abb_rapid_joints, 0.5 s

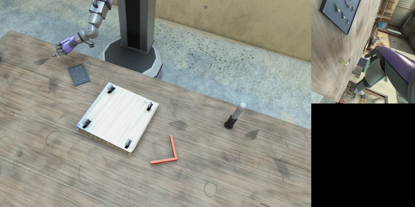R joints -2 63 49 -86 -46 34, 638 -149 87, 2 -90 -44, 100 3 0, 62, tips 16 -8 122, 15 102 119, 7 36 86, -8 31 78, -18 32 71. Torso joints 690. Base. Camera 1391 686 1107, -51 -14 -85, -35 93 5
MoveAbsJ [-2.5,63.1,48.7,-86.1,-46.5,34.3], vmax, fine, tool0;
g_MoveTo 62.1;
Set_thumb [16.4,-8.0,122.0];
Set_index [15.4,102.0,119.0];
Set_middle [6.7,36.1,86.1];
Set_ring [-8.2,30.8,78.2];
Set_little [-18.5,32.1,70.7];
Set_torso [690.0];
Set_base [0.0,0.0,0.0];

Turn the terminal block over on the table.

MoveAbsJ [-1.6,65.1,52.9,-77.9,-47.0,29.0], vmax, fine, tool0;
g_MoveTo 50.3;
Set_thumb [15.3,1.2,122.2];
Set_index [15.6,93.4,121.5];
Set_middle [6.7,35.4,86.0];
Set_ring [-8.2,30.8,78.0];
Set_little [-18.2,32.1,71.0];
Set_base [-0.1,-0.1,0.0];
